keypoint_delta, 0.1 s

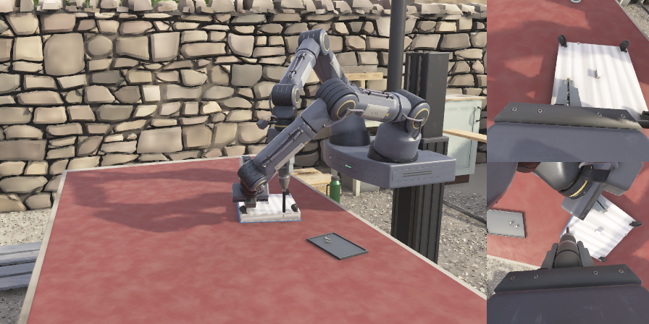R 122 356 1388, -1 100 -1, -63 1 78, 36. L 10 488 1435, -5 64 77, 100 1 6, 2. Base. Camera 531, 0 24 97, 100 2 0

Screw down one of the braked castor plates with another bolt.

R500504500477500529522499473 L500501500496502499505502500 B500500500
